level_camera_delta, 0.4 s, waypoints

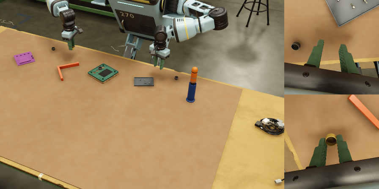R -418 1076 1752, 0 100 0, -30 0 -95, 22. L 110 1078 1562, -1 100 1, -76 -1 65, 33. Base. Camera 1161, 1 64 77, 100 -2 0

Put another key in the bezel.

R579502451500446500490 L584516487500500499500
